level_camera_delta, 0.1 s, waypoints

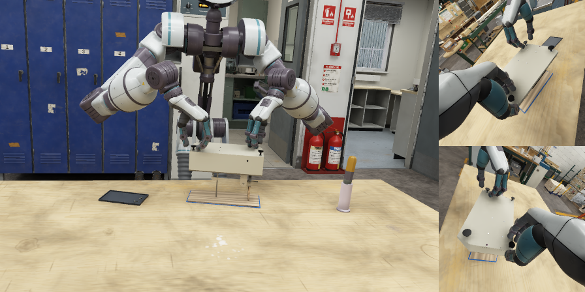R -70 318 1311, -1 100 9, 94 4 -34, 32, tips 21 32 153, 34 84 155, 9 84 154. L 160 321 1419, -1 100 9, 50 -7 86, 39, tips 22 -31 153, 34 -90 155, 9 -92 155. Base. Camera 532, 2 24 97, 100 -6 0

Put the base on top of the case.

R500500500501501500501t500500500i500500499m500500500 L500501500501502500496t500500500i500505500m501503501 B500500500
